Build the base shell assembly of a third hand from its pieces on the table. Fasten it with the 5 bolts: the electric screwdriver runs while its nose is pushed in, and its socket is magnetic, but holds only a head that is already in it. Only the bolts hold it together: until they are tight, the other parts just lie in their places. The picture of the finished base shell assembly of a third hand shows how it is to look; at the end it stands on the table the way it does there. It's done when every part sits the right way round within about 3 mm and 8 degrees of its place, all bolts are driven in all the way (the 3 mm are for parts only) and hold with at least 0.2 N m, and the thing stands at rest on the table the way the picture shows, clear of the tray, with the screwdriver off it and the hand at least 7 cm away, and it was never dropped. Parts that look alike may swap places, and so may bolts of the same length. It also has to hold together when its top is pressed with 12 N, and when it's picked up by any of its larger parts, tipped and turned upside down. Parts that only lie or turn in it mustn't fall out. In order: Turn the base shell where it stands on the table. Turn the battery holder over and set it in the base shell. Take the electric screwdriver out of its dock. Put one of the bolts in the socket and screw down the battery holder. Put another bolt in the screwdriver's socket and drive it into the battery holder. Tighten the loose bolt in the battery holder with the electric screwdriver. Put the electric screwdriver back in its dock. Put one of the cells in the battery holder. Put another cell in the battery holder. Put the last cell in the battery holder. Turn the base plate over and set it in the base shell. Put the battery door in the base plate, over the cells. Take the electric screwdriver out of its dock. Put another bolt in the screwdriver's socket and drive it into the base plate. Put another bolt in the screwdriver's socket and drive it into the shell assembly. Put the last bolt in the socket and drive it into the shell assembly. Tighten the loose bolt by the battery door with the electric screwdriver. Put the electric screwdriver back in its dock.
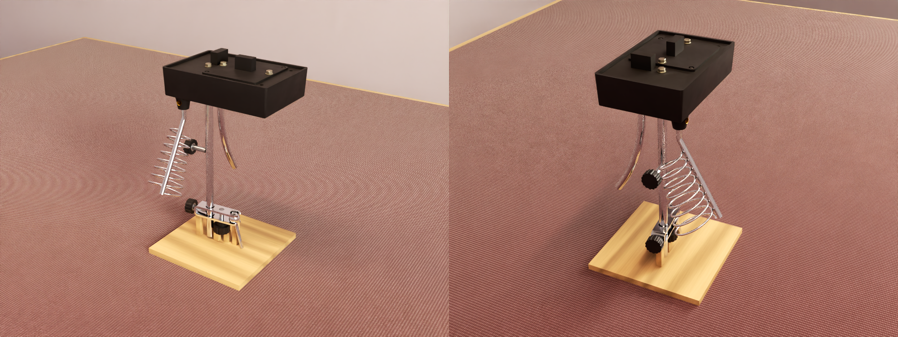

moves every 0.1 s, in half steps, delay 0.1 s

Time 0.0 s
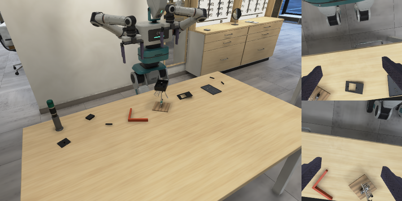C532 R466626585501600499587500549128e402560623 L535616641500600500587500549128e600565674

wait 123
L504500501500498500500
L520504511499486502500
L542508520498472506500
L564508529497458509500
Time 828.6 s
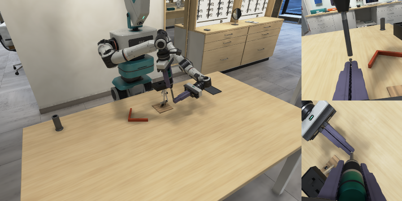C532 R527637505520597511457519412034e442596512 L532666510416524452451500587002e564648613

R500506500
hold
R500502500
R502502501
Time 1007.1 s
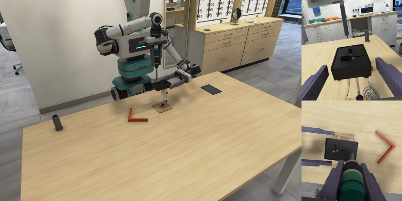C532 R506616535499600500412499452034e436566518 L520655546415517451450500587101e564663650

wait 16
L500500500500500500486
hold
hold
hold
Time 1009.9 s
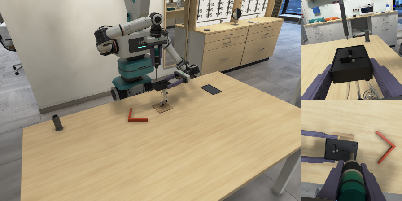C532 R506616535499600500412499452034e436566518 L518655545415518451450500587076e564663649

L500500500500500500497
hold
L500502500500500500497
L500500500500500500490
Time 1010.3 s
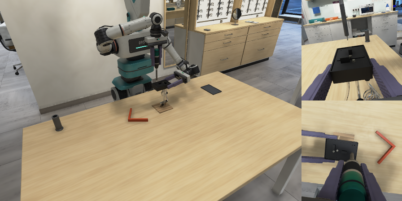C532 R506616535499600500412499452034e436566518 L518655545415518451450500587076e564663649

L500500500500500500490
L500502500500500500490
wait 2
L500506500
hold
L500508500
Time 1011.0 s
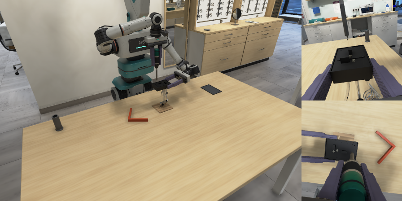C532 R506616535499600500412499452034e436566518 L518655545415518451450500587075e564663649

hold
hold
hold
hold
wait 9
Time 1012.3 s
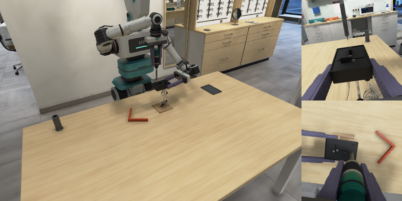C532 R506616535499600500412499452034e436566518 L518655545415517451450500587075e564663649

hold
hold
hold
hold
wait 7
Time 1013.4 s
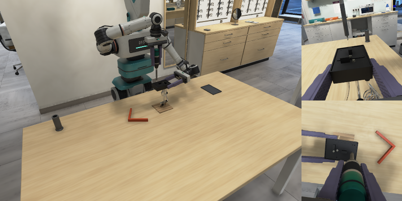C532 R506616535499600500412499452034e436566518 L518655545415517451450500587075e564663649

hold
hold
hold
hold
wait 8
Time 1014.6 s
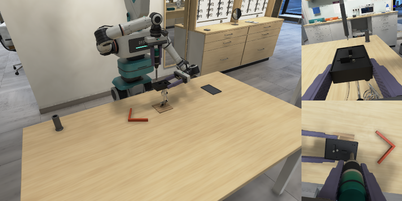C532 R506616535499600500412499452034e436566518 L518655545415517451450500587075e564663649

hold
hold
hold
hold
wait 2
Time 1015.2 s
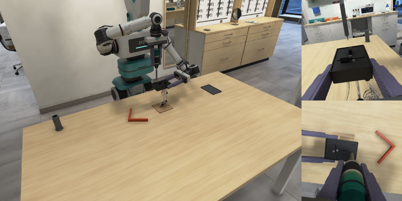C532 R506616535499600500412499452034e436566518 L518655545415517451450500587075e564663649

hold
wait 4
R501506503
R503518505
R501524504
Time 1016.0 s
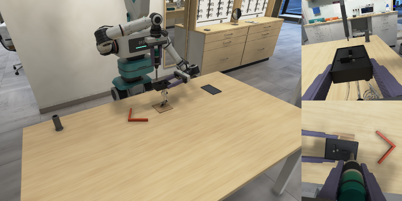C532 R506618536499600500412499452034e436567518 L518655545415517451450500587075e564663649

R499522502
R498514499
hold
hold
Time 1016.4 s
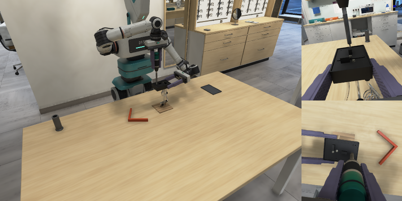C532 R506622536499600500412499452034e435569517 L518655545415517451450500587075e564663649

hold
hold
hold
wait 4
R502502501
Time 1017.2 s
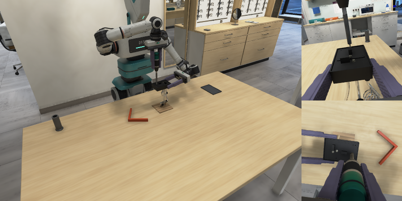C532 R506622536499600500412499452034e435569517 L518655545415517451450500587075e564663649

R503504499
hold
R500500500
R500500500
R500502500
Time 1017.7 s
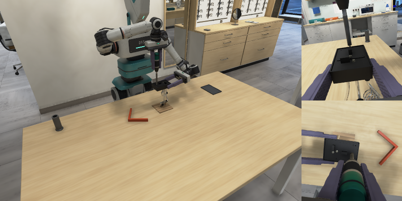C532 R506623536499600500412499452034e435569517 L518655545415517451450500587075e564663649

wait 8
R501504498
hold
hold
hold
hold
hold
hold
hold
R501500498
R501496498
hold
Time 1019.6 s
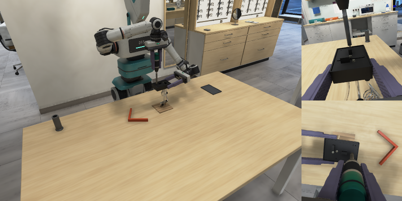C532 R506623536499600500412499452034e435569517 L518655545415517451450500587075e564663649

R503498499
R502500501
hold
R499500502
R497500501
hold
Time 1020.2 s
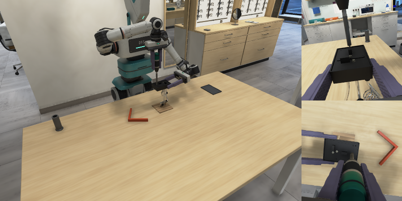C532 R506623536499600500412499452034e435569517 L518655545415517451450500587075e564663649

R498500499
R499498497
R501496498
hold
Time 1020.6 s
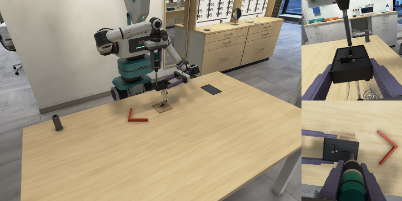C532 R506623536499600500412499452034e435569516 L518655545415517451450500587075e564663649

R502498501
R502500501
R502502501
hold
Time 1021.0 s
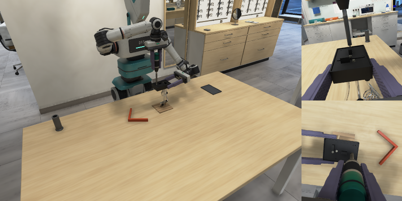C532 R506623536499600500412499452034e435569516 L518655545415517451450500587075e564663649

R500502500
hold
hold
hold
